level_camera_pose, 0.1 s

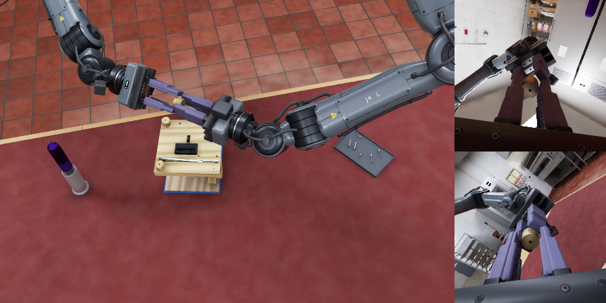R -145 731 611, 89 0 -46, -33 69 -64, 28. L -121 732 599, -89 0 46, -46 0 -89, 22. Base. Camera 1078, -3 84 55, 100 4 0
R464683403589500454467569436028 L470683400411500546454500411022 B500500500

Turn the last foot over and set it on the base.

R464683403589500454467569436038 L470683400411500546454500411000
